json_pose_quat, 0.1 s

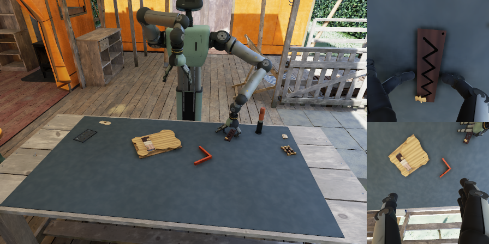R 573 -14 514, 0 0 -100, 0 100 0, 126, tips 0 -75 145, 23 74 147, 0 74 147, -23 74 147. L 340 344 4, -2 -4 -100, 36 93 -4, 50, tips 0 35 130, 23 -102 129, 0 -33 132, -23 -103 129. Base. Camera 1807 145 987, -85 -9 -52, -10 99 0
{"right": {"position": [0.573, -0.014, 0.514], "rotation": [0.001, 0.000, -1.000, 0.002], "gripper": 0.126, "thumb": [0.000, -0.075, 0.145], "index": [0.023, 0.074, 0.147], "middle": [0.000, 0.074, 0.147], "ring": [-0.023, 0.074, 0.147]}, "left": {"position": [0.340, 0.344, 0.004], "rotation": [0.005, -0.185, -0.983, 0.021], "gripper": 0.050, "thumb": [0.000, 0.035, 0.130], "index": [0.023, -0.102, 0.129], "middle": [0.000, -0.033, 0.132], "ring": [-0.023, -0.103, 0.129]}, "base": [0.000, 0.000, 0.000]}

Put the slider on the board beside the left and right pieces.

{"right": {"position": [0.573, -0.014, 0.513]}, "left": {"position": [0.340, 0.344, 0.003], "rotation": [0.004, -0.185, -0.983, 0.021], "gripper": 0.049, "thumb": [0.000, 0.034, 0.130], "index": [0.023, -0.103, 0.129], "middle": [0.000, -0.032, 0.131], "ring": [-0.023, -0.102, 0.129]}}
